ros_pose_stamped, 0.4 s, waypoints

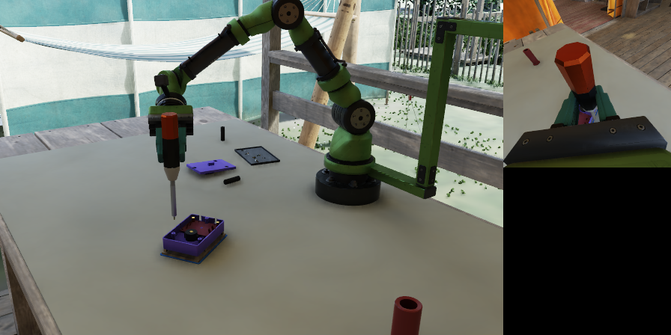R 492 -24 195, 40 77 -50, 89 -45 0, 33. Camera 923 906 548, -53 -77 -35, -83 56 1
pose: {position: {x: 0.4924, y: -0.0242, z: 0.1951}, orientation: {x: -0.737, y: -0.453, z: -0.428, w: 0.261}}
gripper: {position: 0.0327}

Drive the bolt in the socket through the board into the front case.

pose: {position: {x: 0.4852, y: -0.0156, z: 0.1939}, orientation: {x: -0.737, y: -0.452, z: -0.428, w: 0.262}}
gripper: {position: 0.0227}
